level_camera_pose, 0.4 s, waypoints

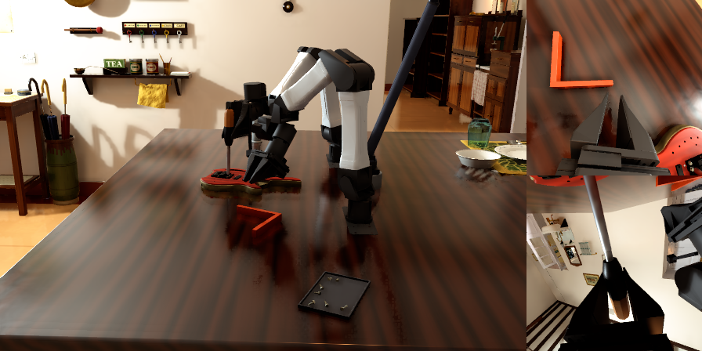R -105 346 1585, -44 5 -90, 90 3 -44, 29. L -36 417 1375, -45 77 -46, -73 -2 68, 20. Camera 1262, 0 28 96, 100 -1 0
R474586646456505410590503456029 L491604594455577454427498568020

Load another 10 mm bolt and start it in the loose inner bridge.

R473584646459503409591504459019 L496606571475585453409497542020
